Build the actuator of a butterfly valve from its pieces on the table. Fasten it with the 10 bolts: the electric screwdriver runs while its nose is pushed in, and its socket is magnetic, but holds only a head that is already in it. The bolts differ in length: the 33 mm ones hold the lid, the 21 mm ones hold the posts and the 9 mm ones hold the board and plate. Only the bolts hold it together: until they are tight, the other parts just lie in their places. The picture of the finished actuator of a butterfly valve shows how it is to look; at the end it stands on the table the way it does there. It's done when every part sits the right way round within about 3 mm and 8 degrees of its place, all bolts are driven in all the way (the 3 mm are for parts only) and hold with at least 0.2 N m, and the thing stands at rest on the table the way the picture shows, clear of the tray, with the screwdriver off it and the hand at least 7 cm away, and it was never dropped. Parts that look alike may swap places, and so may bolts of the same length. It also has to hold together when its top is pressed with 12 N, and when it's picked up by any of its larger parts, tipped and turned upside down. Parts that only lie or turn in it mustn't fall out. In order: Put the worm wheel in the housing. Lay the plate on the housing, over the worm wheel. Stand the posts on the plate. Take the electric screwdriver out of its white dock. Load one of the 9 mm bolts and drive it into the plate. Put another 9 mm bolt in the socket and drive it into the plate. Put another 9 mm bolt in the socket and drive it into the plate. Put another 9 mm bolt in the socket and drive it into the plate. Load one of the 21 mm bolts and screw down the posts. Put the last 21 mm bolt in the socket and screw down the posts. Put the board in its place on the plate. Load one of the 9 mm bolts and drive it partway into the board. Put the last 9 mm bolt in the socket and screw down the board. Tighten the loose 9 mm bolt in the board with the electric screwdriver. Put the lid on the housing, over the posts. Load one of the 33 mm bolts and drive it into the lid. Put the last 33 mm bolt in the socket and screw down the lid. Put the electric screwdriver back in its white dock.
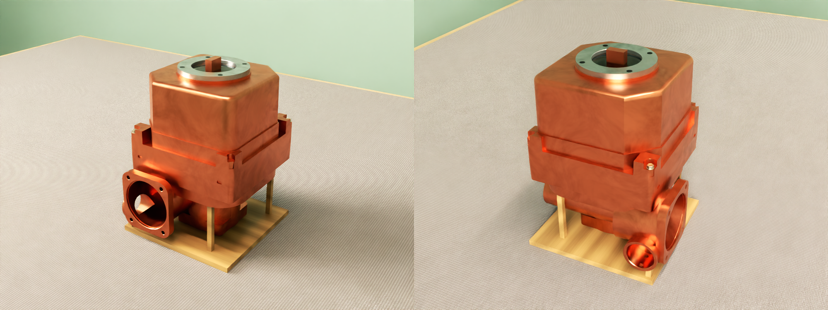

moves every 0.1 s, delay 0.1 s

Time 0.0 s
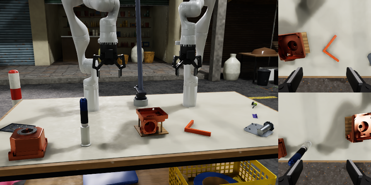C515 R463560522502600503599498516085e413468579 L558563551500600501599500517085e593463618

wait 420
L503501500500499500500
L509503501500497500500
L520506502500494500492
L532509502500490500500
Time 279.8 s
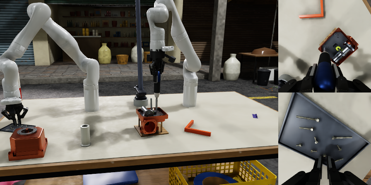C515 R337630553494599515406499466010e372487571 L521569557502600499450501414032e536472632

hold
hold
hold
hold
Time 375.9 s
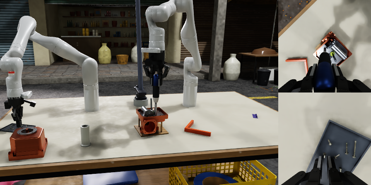C515 R340630553503600498519498402010e335504615 L519569535500600497413502550032e557473602

hold
hold
hold
hold
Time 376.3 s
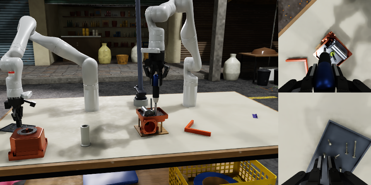C515 R340630553503600498519498402010e335504615 L519569535500600497413502550032e557473602

hold
hold
L500505500
hold
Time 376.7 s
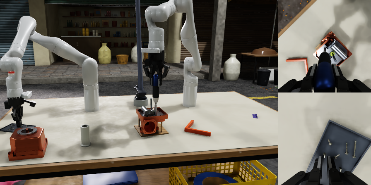C515 R340630553503600498519498402010e335504615 L519570535501600497413502550032e557473602

hold
hold
hold
L500505500
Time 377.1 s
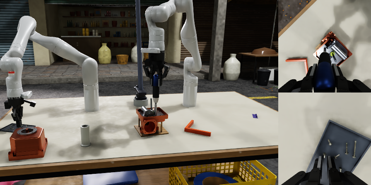C515 R340630553503600498519498402010e335504615 L519570535500600497413502550032e557473602

hold
hold
L500505500
hold
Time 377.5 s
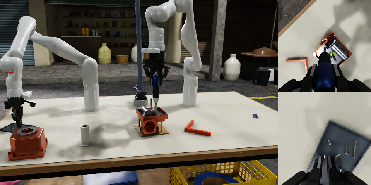C515 R340630553503600498519498402010e335504615 L519570535500600497413502550032e557473602

hold
L499505500
hold
hold
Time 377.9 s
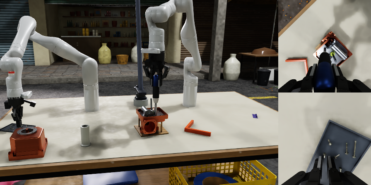C515 R340630553503600498519498402010e335504615 L519570535501600497413502550032e557473602

hold
L500504500
hold
L500505500
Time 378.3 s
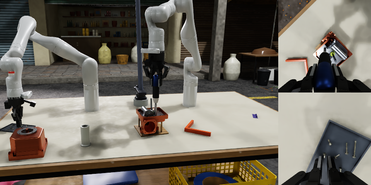C515 R340630553503600498519498402010e335504615 L519570535501600497413502550032e557473602

hold
hold
hold
hold
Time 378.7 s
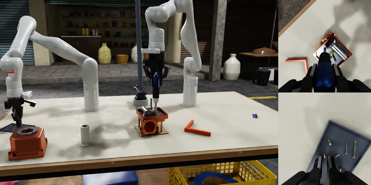C515 R340630553503600498519498402010e335504615 L519570535500600497413502550032e557473602

hold
hold
hold
hold
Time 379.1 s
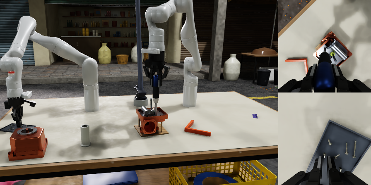C515 R340630553503600498519498402010e335504615 L519570535500600497413502550032e557473602

hold
hold
hold
hold
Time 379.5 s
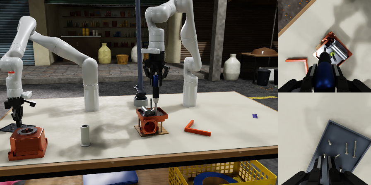C515 R340630553503600498519498402010e335504615 L519570535500600497413502550032e557473602

hold
hold
hold
hold
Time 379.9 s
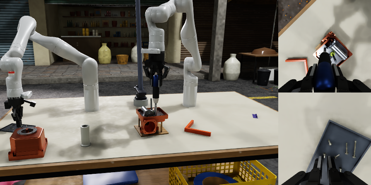C515 R340630553503600498519498402010e335504615 L519570535500600497413502550032e557473602

hold
hold
hold
L499504500500501501500
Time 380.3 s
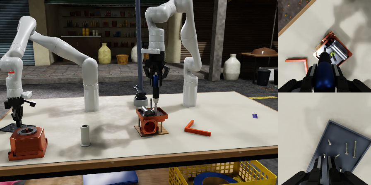C515 R340630553503600498519498402010e335504615 L519570535500600497413502549032e557473602

hold
hold
hold
hold
